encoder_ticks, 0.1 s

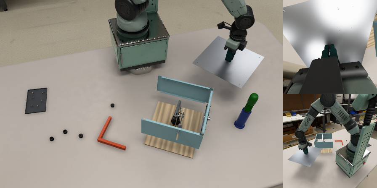R joints -39 37 19 105 -17 41 33, 282 356 205, 0 0 -100, 58 -81 -1, 8. Camera 1046 -285 1085, -60 17 -78, 27 96 0
1600,2470,2267,3241,1850,2511,2418,8

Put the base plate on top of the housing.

1674,2447,2315,3255,1825,2539,2251,0
